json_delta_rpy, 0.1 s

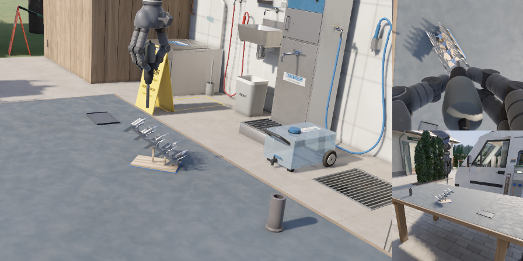R 895 -627 341, 0 2 -100, 99 17 1, 19, tips 0 -21 176, 15 22 178, -15 20 178. Base. Camera 1628 721 657, -54 -78 -32, -84 54 8

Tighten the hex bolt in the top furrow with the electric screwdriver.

{"arm": {"position": {"x": 2.3, "y": -10.9, "z": -6.2}, "grip": 0.03}}
